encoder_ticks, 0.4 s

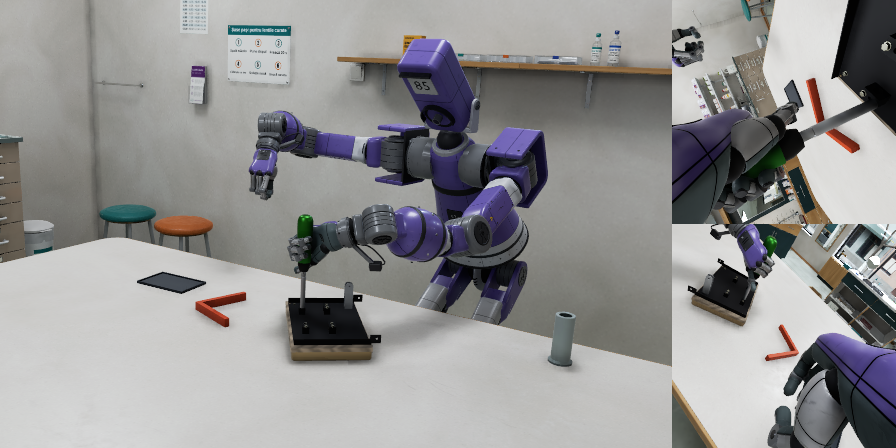R joints 123 82 -74 109 97 -67 -2, 499 -330 964, 0 0 -100, 87 49 1, 6, tips 18 32 106, 18 62 108, 7 43 74, -10 40 66. L joints 95 5 -22 50 77 -60 -138, 767 -13 917, 86 -37 -34, 43 90 10, 0, tips 65 -95 79, 21 -31 71, 5 -28 60, -11 -25 53. Torso joints 311. Base. Camera 1763 924 1324, -76 -61 -23, -63 77 4
3452,2986,1205,3291,3148,1283,2023,6,18,32,106,18,62,108,7,43,74,-10,40,66,3125,2104,1798,2621,2927,1363,479,0,65,-95,79,21,-31,71,5,-28,60,-11,-25,53,311,0,0,2048

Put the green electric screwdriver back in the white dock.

3452,2986,1205,3291,3148,1282,2023,6,18,32,106,18,62,107,6,43,74,-10,40,66,3105,2113,1785,2676,2884,1392,548,0,65,-95,80,22,-31,66,5,-32,59,-11,-29,51,311,0,0,2048
